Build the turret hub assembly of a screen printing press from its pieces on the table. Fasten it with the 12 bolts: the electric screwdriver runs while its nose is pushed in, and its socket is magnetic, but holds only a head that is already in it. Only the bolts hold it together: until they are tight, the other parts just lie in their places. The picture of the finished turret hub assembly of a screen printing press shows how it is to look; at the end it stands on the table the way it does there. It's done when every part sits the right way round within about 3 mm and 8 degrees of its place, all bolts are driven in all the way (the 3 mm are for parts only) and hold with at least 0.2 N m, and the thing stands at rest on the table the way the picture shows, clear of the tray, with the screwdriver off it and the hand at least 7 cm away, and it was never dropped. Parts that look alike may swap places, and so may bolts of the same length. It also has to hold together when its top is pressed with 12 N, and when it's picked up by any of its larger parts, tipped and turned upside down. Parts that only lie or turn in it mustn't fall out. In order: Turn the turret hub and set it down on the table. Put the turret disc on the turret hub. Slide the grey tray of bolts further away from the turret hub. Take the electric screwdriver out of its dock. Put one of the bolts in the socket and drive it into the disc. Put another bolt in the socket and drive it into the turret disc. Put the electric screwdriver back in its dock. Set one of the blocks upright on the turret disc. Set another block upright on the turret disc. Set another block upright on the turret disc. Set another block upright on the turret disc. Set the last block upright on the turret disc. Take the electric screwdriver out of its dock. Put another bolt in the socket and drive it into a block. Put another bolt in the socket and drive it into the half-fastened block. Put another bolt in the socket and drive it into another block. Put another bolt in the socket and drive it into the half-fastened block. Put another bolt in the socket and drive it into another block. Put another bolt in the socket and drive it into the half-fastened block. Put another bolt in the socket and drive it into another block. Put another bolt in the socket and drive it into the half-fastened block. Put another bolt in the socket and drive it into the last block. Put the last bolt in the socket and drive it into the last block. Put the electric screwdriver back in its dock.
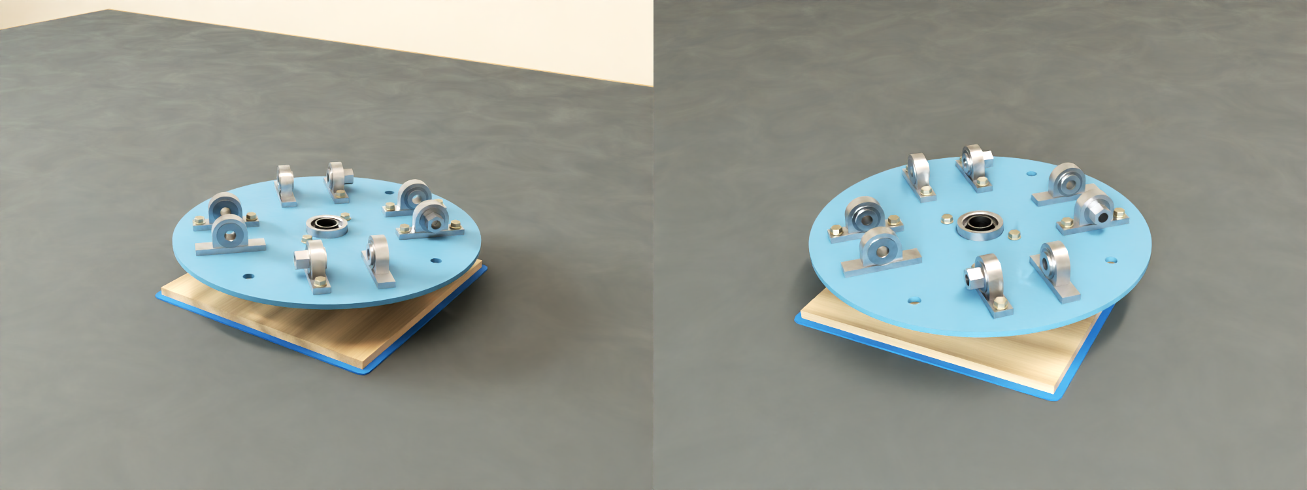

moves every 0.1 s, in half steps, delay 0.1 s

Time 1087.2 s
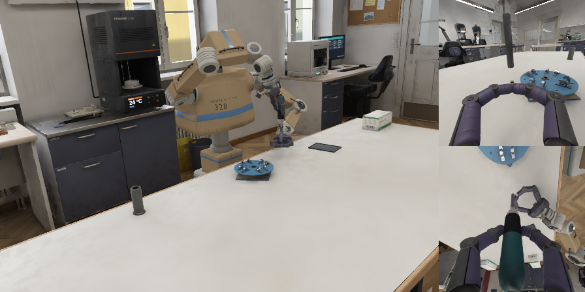C518 R565596653534593513466499594024t500480645i500521645e484532646 L565639657479501402402500521000t500507630i500494630e605620771

L495498488
L496496493
L497496497500500500500
hold
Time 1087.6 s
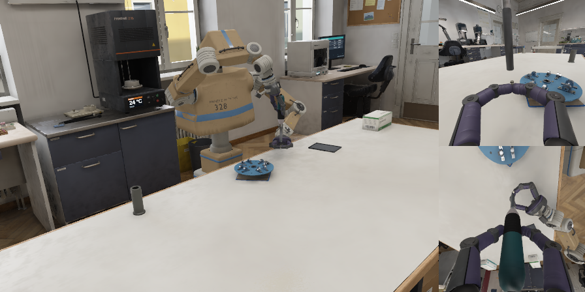C518 R565596653534593513466499594024t500480645i500521645e484532646 L564639654480500402402499520000t500507630i500494630e604622768

hold
hold
hold
hold
hold
hold
Rt500529485
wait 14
L499494501499500499500
L500488503497500494500
L500482503496500487500
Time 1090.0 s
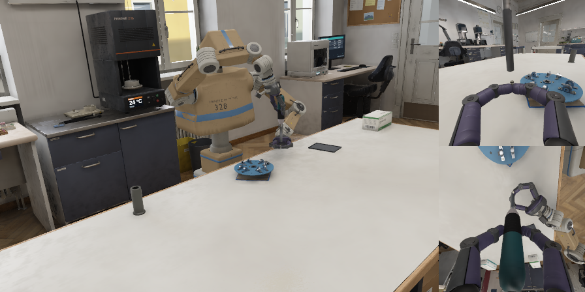C518 R565596653534593513466499594024t500481645i500521645e484532646 L564639654480500402402499520000t500507630i500494630e604622768

L501482501495500480500
L500486500495500472500
L500488500493500466500
L500490500491500467500
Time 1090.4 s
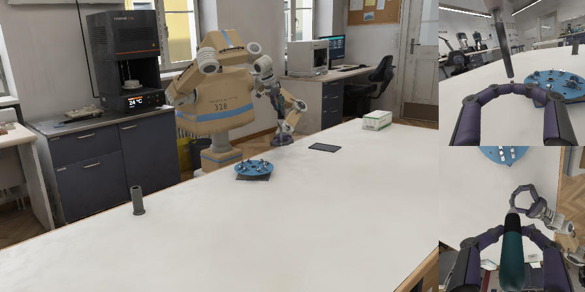C518 R565596653534593513466499594024t500481645i500521645e484532646 L564636654480500402404517520000t500507630i500494630e605620768

L499492499496500481500
hold
hold
hold
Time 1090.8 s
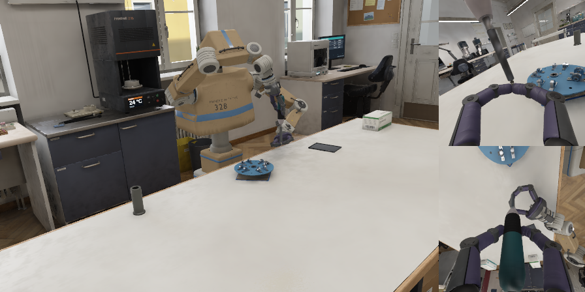C518 R565596653534593513466499594024t500481645i500521645e484532646 L565635653480500402406529519000t500507630i500494630e606619768

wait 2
L497498503499500499500
L497494503498500491500
L497492500496500484500
L497492500498500489500
L497494500
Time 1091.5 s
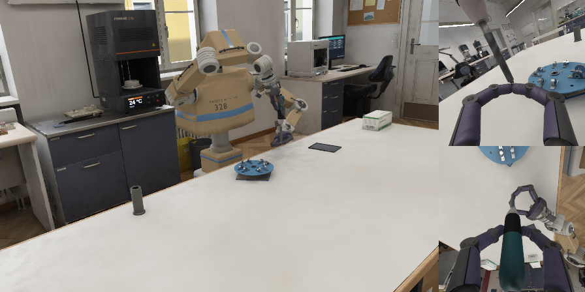C518 R565596653534593513466499594024t500481645i500521645e484532646 L564634654480500402408535519000t500507630i500494630e606619768

Ri500460479 L500494500
L501494499
hold
Ri500460478 L500496500
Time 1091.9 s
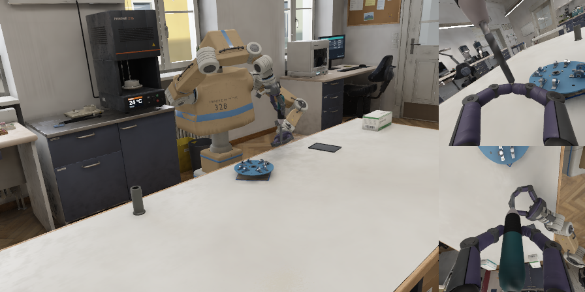C518 R565596653534593513466499594024t500481645i500521646e484532646 L565634653480500402409536519000t500507630i500494630e607618767

Rt500528486 L499496501502500514500e503496494
L496496501507500531500i500504498
L493498501508500539500
L493498501508500539500
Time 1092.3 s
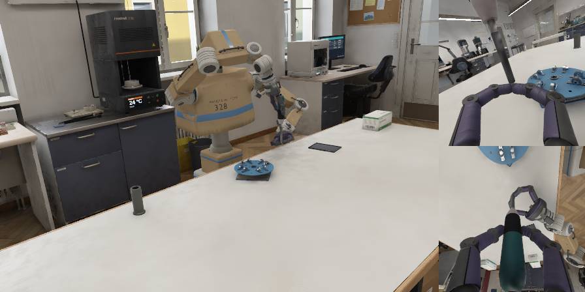C518 R565596653534593513466499594024t500481645i500521646e484532646 L565634653480500402404521520000t500507630i500494630e607618767

L491498502507500537500
L491498502509500536500
L493496501507500531500
L496496501505500520500
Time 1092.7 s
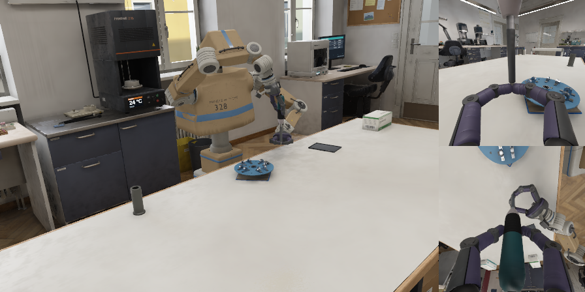C518 R565596653534593513466499594024t500481645i500521646e484532646 L564634654480500402402493520000t500507630i500494630e606620768

L496496501499500499500
L499496501495500480500
L500494500495500480500
L500490500
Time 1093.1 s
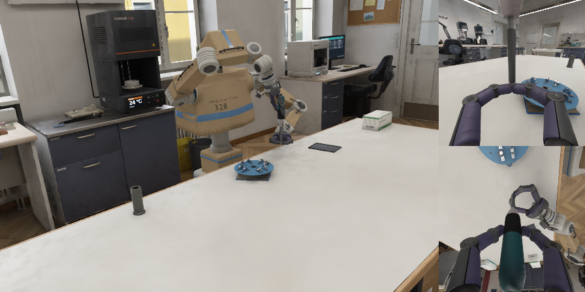C518 R565596653534593513466499594024t500481645i500521646e484532646 L564634654480500402402496520000t500507630i500494630e605620769

hold
L496492501
L496492501
hold
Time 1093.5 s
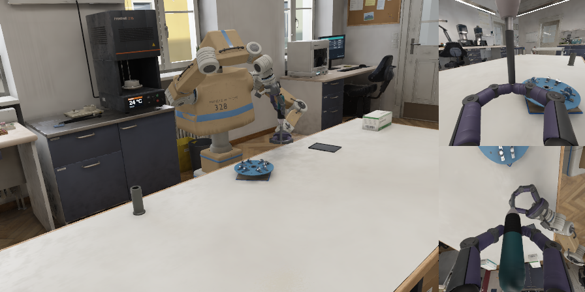C518 R565596653534593513466499594024t500481645i500521646e484532646 L564633654480500402402498520000t500507630i500494631e606620768

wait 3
Lt500497497i500505496
L499496501t500494495i500510493
L499498501t500492494i500513491
hold
L497498500t500491494i500514491
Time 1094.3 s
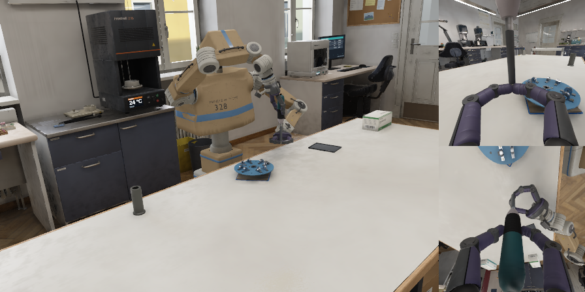C518 R565596653534593513466499594024t500481645i500521646e484532646 L564633654480499402402498520000t500507629i500494630e606620769

hold
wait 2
R496498501500502500500
R496498501500518500500
R496498501500534500500
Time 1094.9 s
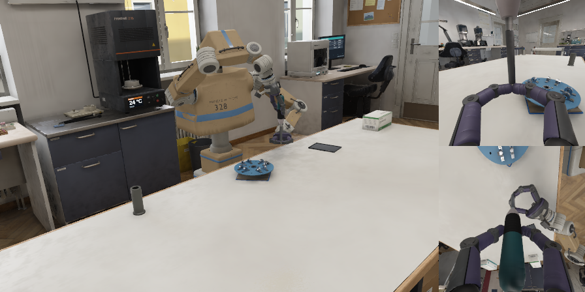C518 R565596653534593513469499595024t500481645i500521646e484532646 L564633654480500402402498520000t500507630i500494630e606620769

R496498501499542499500
R496496501499544499500
R496496501500544500500
R497496503500546500500
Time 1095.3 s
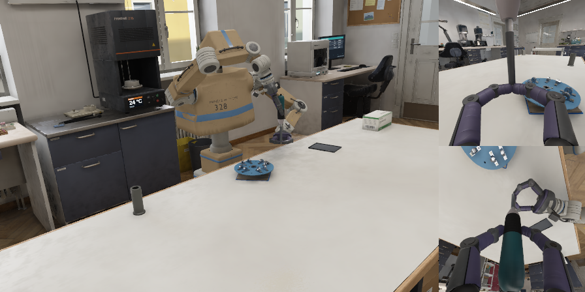C518 R565596653536593501499499600024t500481645i500521646e484532646 L564633654480499402402498520000t500507630i500494630e606620768

R497496503500544500500
R494496503500540500500e512486527
R496496501500526500500
hold
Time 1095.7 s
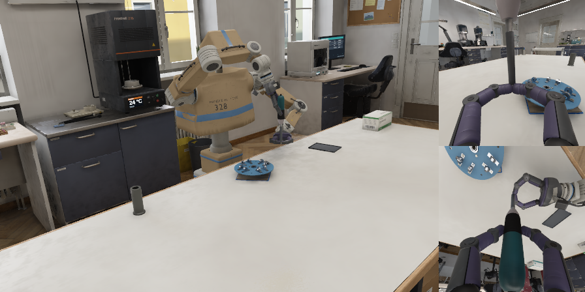C518 R565596653535593491530499595024t500481645i500521646e486531650 L564633654480500402402498520000t500507630i500494630e606620768

R496496498500486500500
R496496498499466501500
R496496501499456499500
R497496500499454499500
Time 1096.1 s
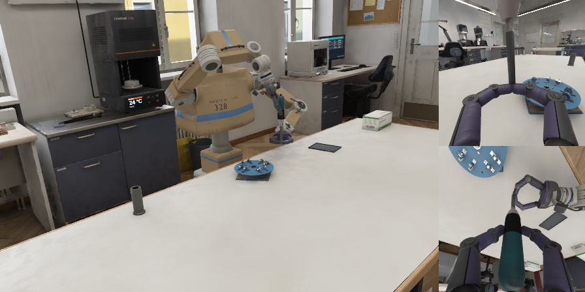C518 R565596653535593495516499599024t500481645i500521646e486530650 L564633653480500402402498520000t500507630i500494630e606620768

R497496500500454500500
R497496500500456500500
R497496500500456500500
R496496501500456500500
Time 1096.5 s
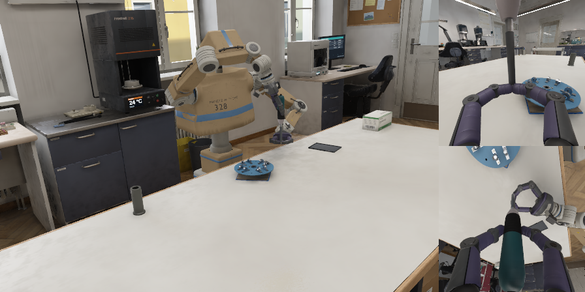C518 R565596653535593507482499598024t500481645i500521646e484531647 L564633654480500402402498520000t500507630i500494630e606620768

R497496500500454500500
R497496500500454500500
R497496500499456499500 Li500513491
R497496500499458499500 Lt500493495i500512492
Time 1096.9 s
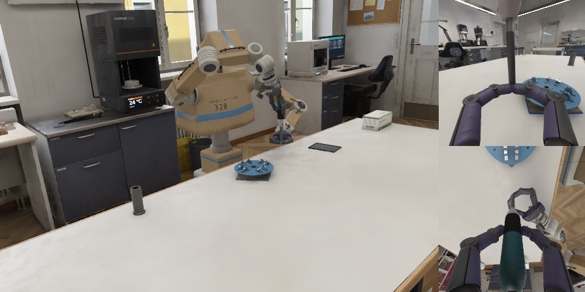C518 R565596654530593519450499586024t500481645i500521646e485531647 L564633654480500402402498520000t500507630i500495630e606620769

R497496500501472499500 Lt500492495
Li500513491
Lt500491494
R496496501
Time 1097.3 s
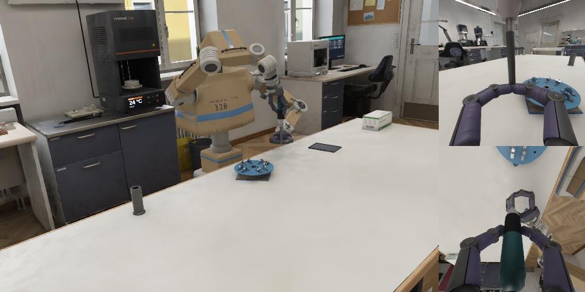C518 R565596654527593524436499577024t500481645i500521646e487532649 L564633654480500402402498520000t500507630i500495630e606620769

hold
Lt500493495i500512492
Lt500495497i500509495
Lt500496498i500507496
Lt500497498i500505497
L496500501t500498499i500504498
L497504500t500499499i500503498
L499508501i500502498
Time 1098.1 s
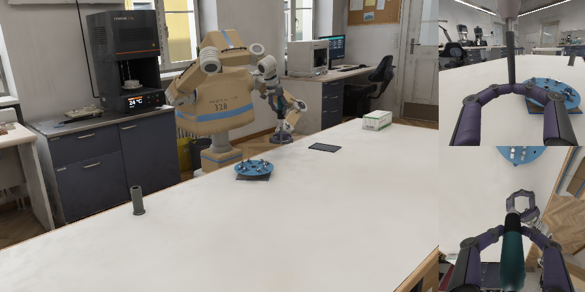C518 R565596654527593524437499577024t500481645i500521646e487532649 L564633654480499402402498520000t500507630i500494631e605620769

L499510501i500502499
L497510500t500499499i500501499
L494508500
L496510501
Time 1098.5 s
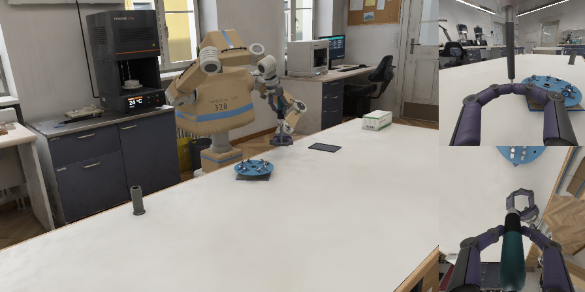C518 R565596654527593524437499577024t500481645i500521646e487532649 L564636654480500402402498520000t500507629i500495630e605621769

L499510501e502498493
L499506501
L497502500
hold
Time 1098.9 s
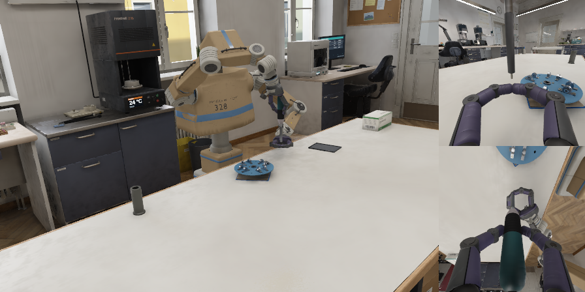C518 R565596654527593524437499577024t500481645i500521646e487532649 L564638654480500402402498520000t500507629i500495630e605621768

hold
hold
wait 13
R488496492500504500500 L499494514501502499500t500503501i500497501
R477496478500508500500 L500490533t500512502i500486501
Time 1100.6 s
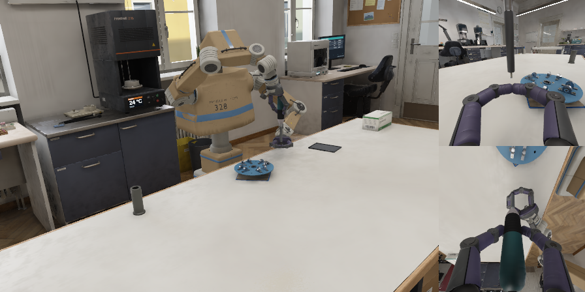C518 R565596654527593524437499577024t500481645i500521646e487532649 L564638654480500402402498520000t500507629i500495630e604621768

R460500463500514500500 L482478513500506500500t500521501i500478501
R447510448500518500500 L461462473499514501500t500520501i500479500
R437516438500520500500 L448454447499518499500
R437518435500522500500 L444452440499518499500
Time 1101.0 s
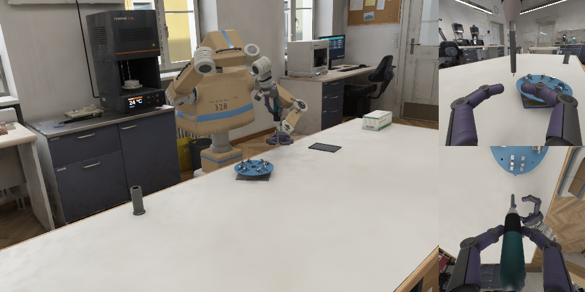C518 R558597646529593521444499583024t500481645i500521646e479532642 L561634655475500403403498525033t500526631i500477631e606619768

R443516441500522500500 L450456446500516500500
R445514447500520500500 L454460453500514500500e493476436
R454512453499518501500 L458466457501512499500t500499499
R462514459499514501500 L462472462501510499500
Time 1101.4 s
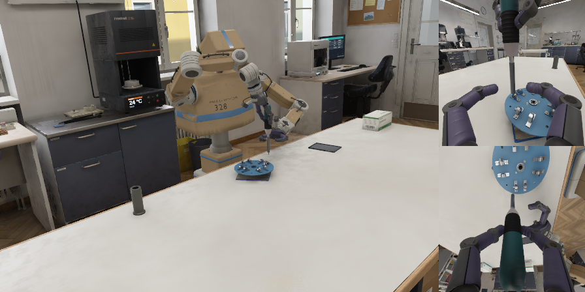C518 R546602632533593516458499591024t500481645i500521646e466534632 L550625642463499407407499537044t500531631i500470631e605616754

R470518471501510501500 L472480466500508500500
R478524482501508501500 L478488471
R490526493 L485494478
R497528500 L491494487
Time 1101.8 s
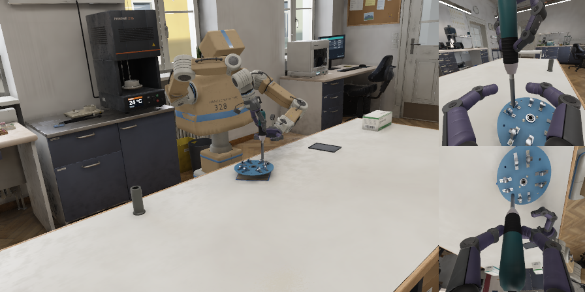C518 R540607625533593514467498594024t500481645i500521646e460537627 L543622634458500409409499542044t500530630i500470631e602614745

R500524503e503510494 L496496493
R498516504
R498508504
hold
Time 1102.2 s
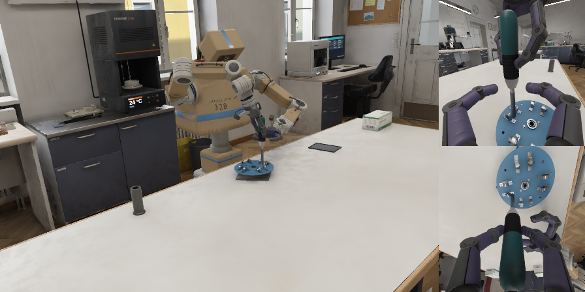C518 R540613624533593514467498594024t500481645i500521646e460539626 L542621632458500409409499542044t500530630i500470631e600614743

hold
hold
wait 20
R499498501
R500504500
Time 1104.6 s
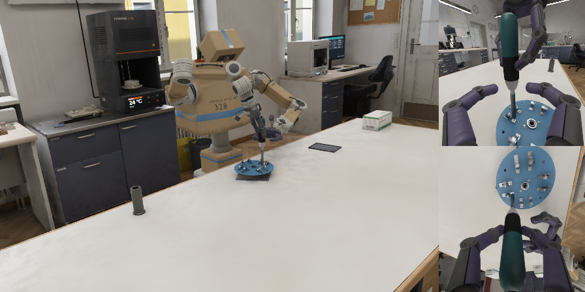C518 R540614624533593514467498594024t500481645i500521646e460540626 L542621632458500409409499542044t500530630i500470631e600614743

R501506501
R500502503
hold
hold
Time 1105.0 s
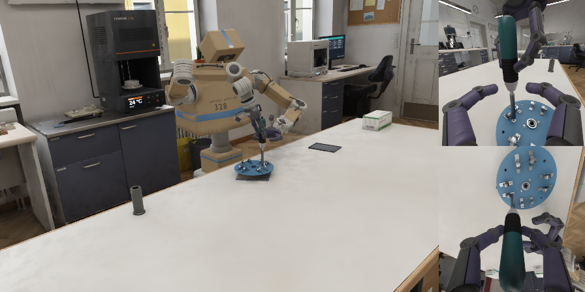C518 R540614624534593513467498594024t500481645i500521646e461540626 L542621632458500409409499542044t500530630i500470631e600614743

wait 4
R498498504
R498496504
R496494504
R496492504
hold
hold
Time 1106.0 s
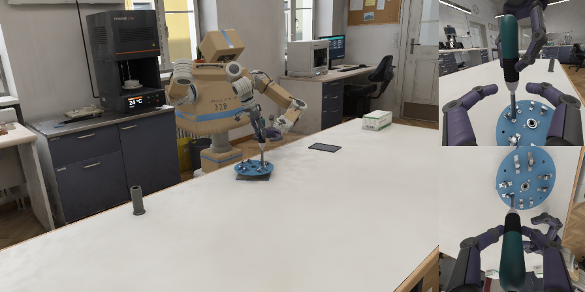C518 R540614624533593514467498594024t500481645i500521646e460540626 L542621632458500409409499542044t500530630i500470631e600614743

hold
hold
hold
hold
hold
hold
hold
hold
Ri500459477
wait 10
R500496503499500499500
hold
R500496506499500499500
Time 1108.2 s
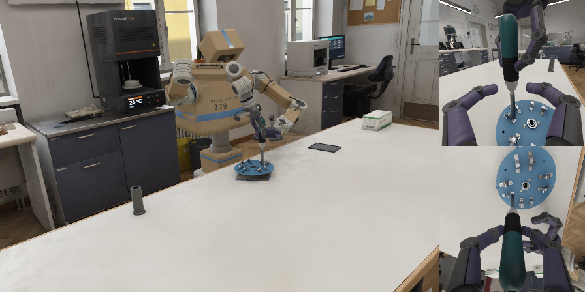C518 R540614624534593513467499594024t500481645i500521646e460540626 L542621632458500409409499542044t500530630i500470631e600614743

hold
hold
hold
hold
